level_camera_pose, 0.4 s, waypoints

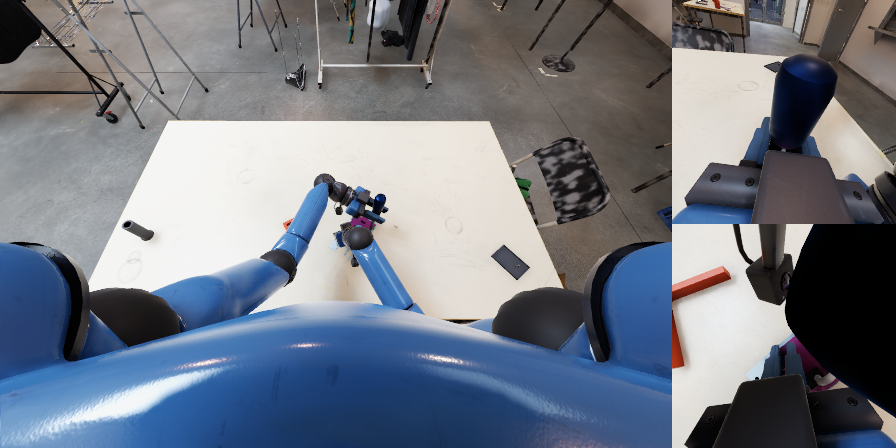R 27 789 357, -19 86 47, 93 0 37, 9. L 160 680 379, 88 34 -32, -34 0 -94, 35. Base. Head 0 63. Camera 822, 0 89 45, 100 0 0
R507697339481586547593500537009 L540670345588534468466500406035 B500500500 E500500

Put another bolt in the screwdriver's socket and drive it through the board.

R507699339482587546593500536010 L540671345589534469467500406001 B501501500 E501500
